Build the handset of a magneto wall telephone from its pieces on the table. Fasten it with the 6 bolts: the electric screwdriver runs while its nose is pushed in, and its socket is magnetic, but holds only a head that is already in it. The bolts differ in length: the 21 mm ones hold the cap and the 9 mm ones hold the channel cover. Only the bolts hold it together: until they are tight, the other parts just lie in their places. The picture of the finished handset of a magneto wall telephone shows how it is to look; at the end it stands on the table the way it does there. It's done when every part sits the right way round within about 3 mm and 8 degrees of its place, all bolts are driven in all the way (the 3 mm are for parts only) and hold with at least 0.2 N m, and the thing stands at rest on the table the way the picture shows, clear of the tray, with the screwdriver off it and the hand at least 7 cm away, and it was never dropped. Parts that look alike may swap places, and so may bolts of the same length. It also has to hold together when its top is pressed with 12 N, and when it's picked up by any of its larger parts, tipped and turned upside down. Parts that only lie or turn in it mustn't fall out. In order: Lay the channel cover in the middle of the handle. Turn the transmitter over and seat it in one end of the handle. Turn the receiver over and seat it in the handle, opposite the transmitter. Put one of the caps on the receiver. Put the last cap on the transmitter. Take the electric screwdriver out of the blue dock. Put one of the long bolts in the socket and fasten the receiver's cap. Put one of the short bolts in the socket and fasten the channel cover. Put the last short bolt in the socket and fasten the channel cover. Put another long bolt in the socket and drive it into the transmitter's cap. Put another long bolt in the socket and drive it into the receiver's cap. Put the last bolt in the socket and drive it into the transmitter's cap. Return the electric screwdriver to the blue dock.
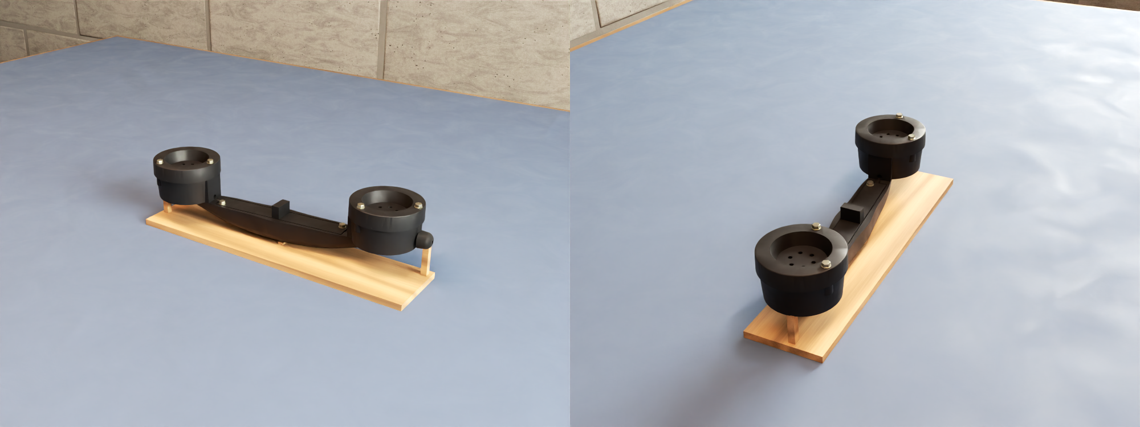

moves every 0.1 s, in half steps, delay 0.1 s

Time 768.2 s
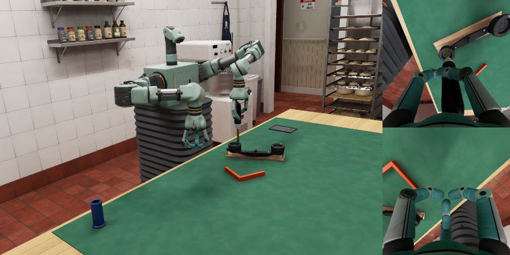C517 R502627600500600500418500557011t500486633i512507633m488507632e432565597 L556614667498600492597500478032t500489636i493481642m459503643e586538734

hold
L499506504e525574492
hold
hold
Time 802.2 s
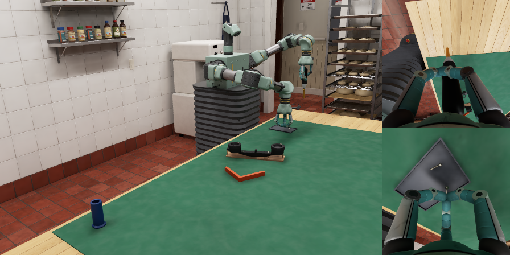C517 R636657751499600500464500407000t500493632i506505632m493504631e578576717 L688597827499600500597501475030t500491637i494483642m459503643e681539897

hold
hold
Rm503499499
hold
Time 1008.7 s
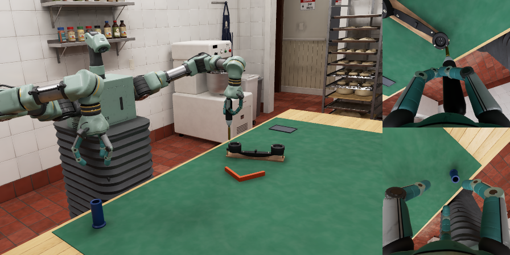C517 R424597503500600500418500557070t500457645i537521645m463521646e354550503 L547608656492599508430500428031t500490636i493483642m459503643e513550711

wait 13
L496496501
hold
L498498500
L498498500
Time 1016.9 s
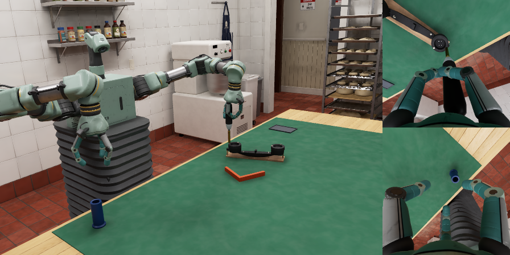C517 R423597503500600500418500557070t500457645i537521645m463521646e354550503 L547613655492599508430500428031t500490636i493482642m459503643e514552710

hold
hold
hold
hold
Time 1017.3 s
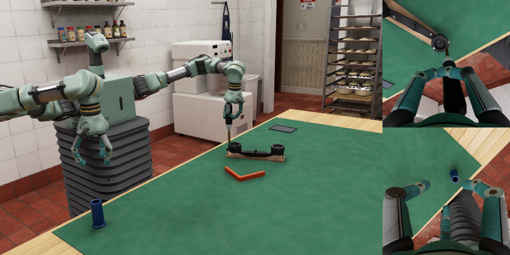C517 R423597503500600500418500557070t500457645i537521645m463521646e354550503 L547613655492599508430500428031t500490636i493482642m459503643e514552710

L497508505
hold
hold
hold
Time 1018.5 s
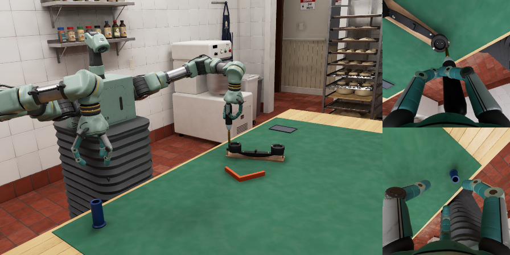C517 R423597503500600500418500557070t500457645i537521645m463521646e354550503 L547613655492599508431500428031t500490636i493482642m459503643e514553710

L499508504
hold
hold
hold
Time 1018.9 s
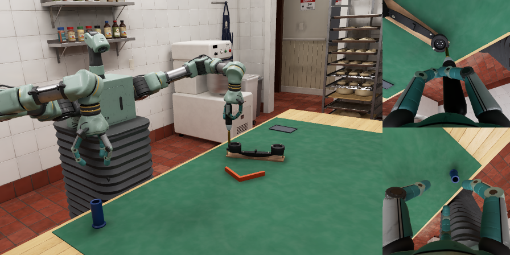C517 R423597503500600500418500557070t500457645i537521645m463521646e354550503 L547613655492599508430500428031t500490636i493482642m459503643e514553710

hold
L498508502
hold
hold
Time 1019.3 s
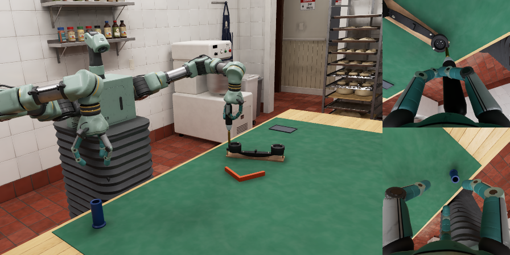C517 R423597503500600500418500557070t500457645i537521645m463521646e354550503 L547614655492599508431500428031t500490636i493482642m459503643e514553710

hold
hold
hold
hold
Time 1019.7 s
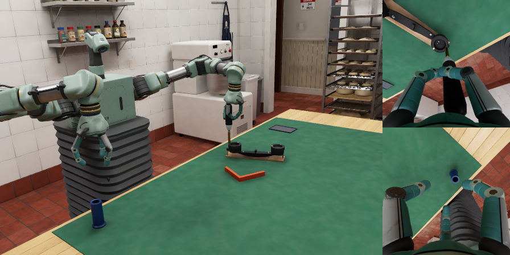C517 R423597503500600500418500557070t500457645i537521645m463521646e354550503 L547614655492599508431500428031t500490636i493482642m459503643e514553710

L499508504
hold
hold
hold
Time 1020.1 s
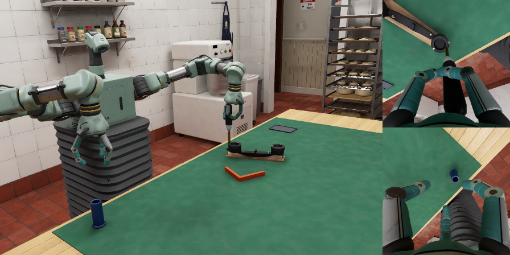C517 R423597503500600500418500557070t500457645i537521645m463521646e354550503 L547614655492599508430500428031t500490636i493482642m459503643e514553710

hold
hold
hold
L498508502
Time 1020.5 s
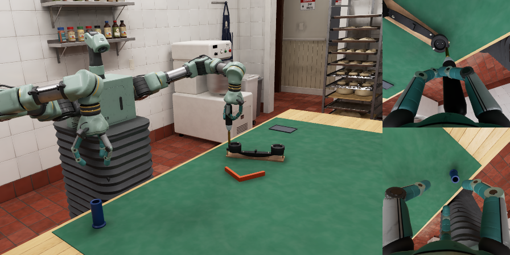C517 R423597503500600500418500557070t500457645i537521645m463521646e354550503 L547614655492599508430500428031t500490636i493482642m459503643e514553710

hold
hold
hold
hold
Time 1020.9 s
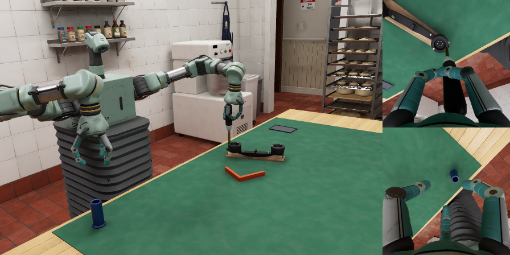C517 R423597503500600500418500557070t500457645i537521645m463521646e354550503 L547614655492599508430500428031t500490636i493482641m459503643e514553710

hold
Li482534474
L498504502498502498500t500496497
Lt500495496
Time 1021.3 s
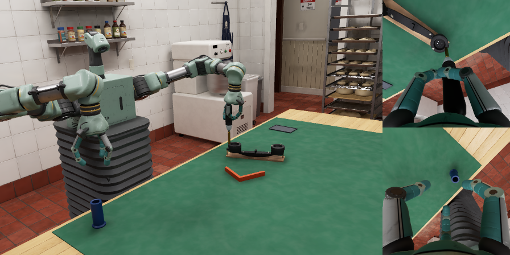C517 R423597503500600500418500557070t500457645i537521645m463521646e354550503 L546614655492599508431500428033t500488635i491480641m460503643e514553710

hold
L499506504e511556505
hold
hold
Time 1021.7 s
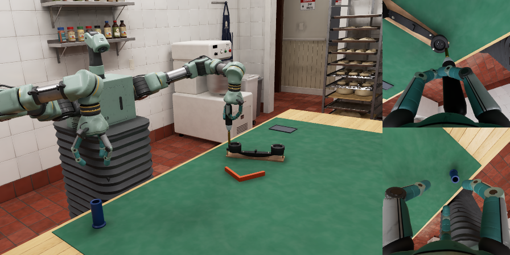C517 R423597503500600500418500557070t500457645i537521645m463521646e354550503 L546614654492599507430500428033t500489635i491481641m459503643e514554710

hold
hold
hold
hold
hold
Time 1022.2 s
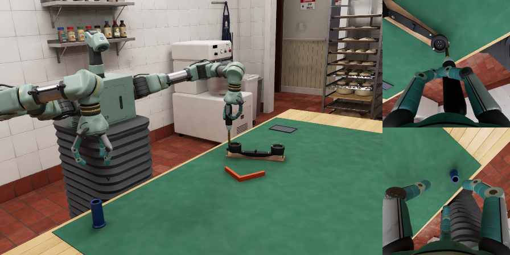C517 R423597503500600500418500557070t500457645i537521645m463521646e354549503 L547614655492599507430500428033t500489635i491481641m459503643e515560711

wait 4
L498502502
L498498500
L492494503497500494500
L481494509494500487500
L470494514491502477500
L462496518488502471500
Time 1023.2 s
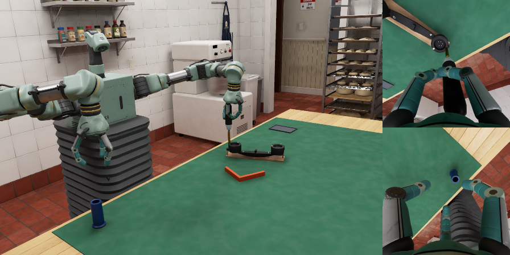C517 R424597503500600500418499557070t500457645i537521645m463521646e354549503 L546613655494600507431501428033t500489635i491481641m459503643e514560713

L460498518485502468500
L458502518485502468500
L462504518486502472500
L468504515491502477500
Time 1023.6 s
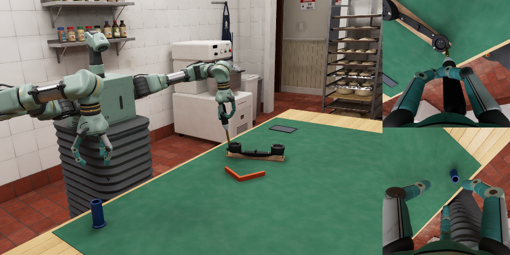C517 R423597503500600500418500557070t500457645i537521645m463521646e354549503 L540613657511599499431508428033t500489635i491481641m459503643e509563723

L479500511494500485500
L489494506
L494486503497500496500
L496476503
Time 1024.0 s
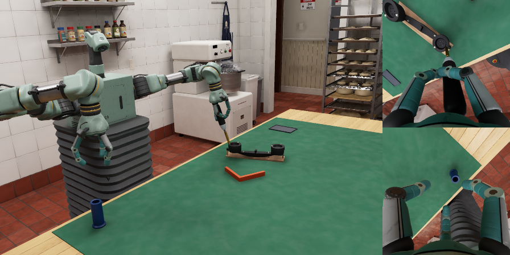C517 R423597503500600500418500557070t500457645i537521645m463521646e354549503 L537613659522597495431512428033t500489635i491481641m459503643e505566729

L496464503t500493494
L496454501
L498452500
L498454500
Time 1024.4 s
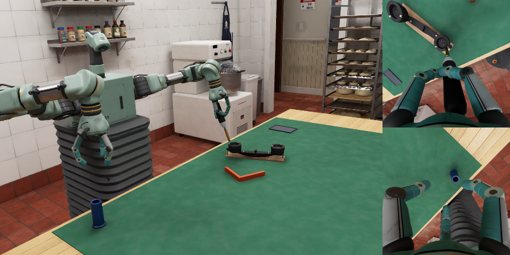C517 R424597503500600500418500557070t500457645i537521645m463521646e354549503 L536609660523597494431512428032t500490636i492482641m459503643e504565730

L498464500
hold
hold
hold
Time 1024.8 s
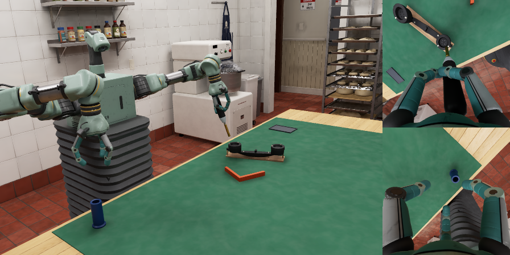C517 R424597503500600500418500557070t500457645i537521645m463521646e354549503 L537603660523597494431512428032t500490636i492482641m459503643e505563729

hold
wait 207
L498490500
L495472497502500502500
L488456488503502504500
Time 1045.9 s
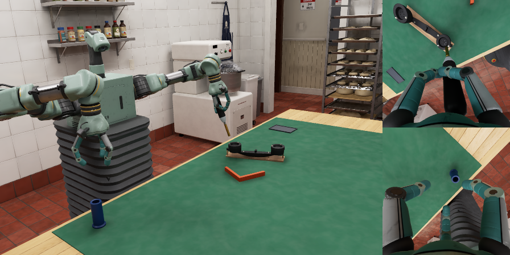C517 R424597503500600500418500557070t500457645i537521645m463521646e354549503 L537603660523597494431512428032t500490636i492482641m459503643e505563729

L468454462505502507500
L448466437505504509500
L431480413505504509500
L423492402505504509500
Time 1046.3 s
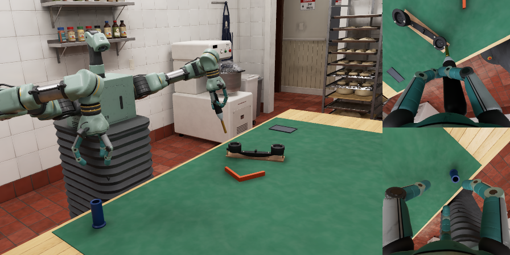C517 R424597503500600500418500557070t500457645i537521645m463521646e354549503 L531597653519598496430511430032t500490636i492482641m459503643e508559723

L419496399505504509500
L417498399505504509500
L416496397503504510500
L418496395504504512500
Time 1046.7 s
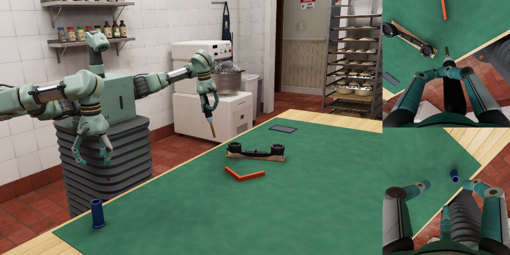C517 R424597503500600500418499557070t500457645i537521645m463521646e354549503 L518597636513599499428509432032t500490636i492482641m459503643e515554707

L418498395504504512500
L418500395504504512500
L418500397505504509500
L421498398503504510500
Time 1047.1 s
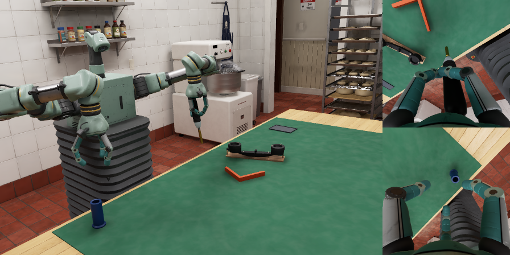C517 R423597503500600500418500557070t500457645i537521645m463521646e354549503 L504597618507600501426506433032t500490636i492482641m459503643e520551686

L421498400503504510500
L423496402503504510500
L423498402503504510500
L423498402503504510500
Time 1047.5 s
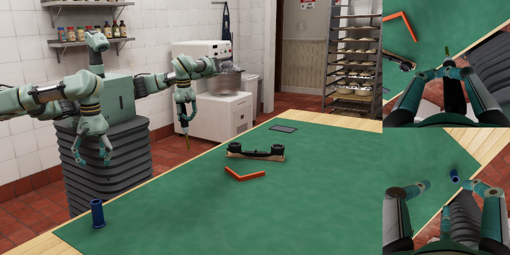C517 R423597503500600500418500557070t500457645i537521645m463521646e354549503 L491598601502600504424505435032t500490636i492482641m459503643e520550664

L425498400504504512500
L425498402504504512500
L432498409503502510500
L436500418503502508500
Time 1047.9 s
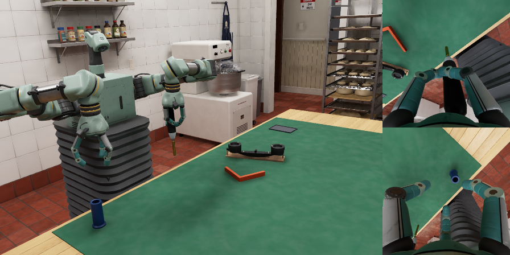C517 R423597503500600500418500557070t500457645i537521645m463521646e354549503 L478598584496600507422501437032t500490636i492482641m459503643e515550643

L446500431501502506500
L454500446501502506500
L471498466501502504500
L486496486
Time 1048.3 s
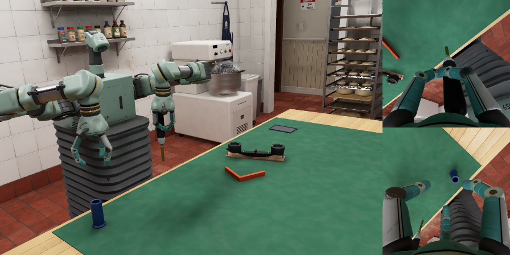C517 R423597503500600500418500557070t500457645i537521645m463521646e354549503 L469599572493599509422500438032t500490636i492482641m459503643e508550629

hold
hold
hold
hold
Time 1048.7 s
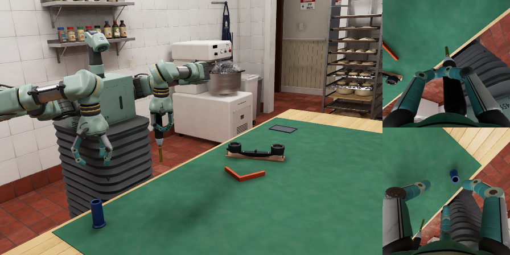C517 R423597503500600500418500557070t500457645i537521645m463521646e354549503 L468599571492599509421499438032t500490636i492482641m459503643e507550626

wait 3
B500499500
B500494500
B500485500
B499474499
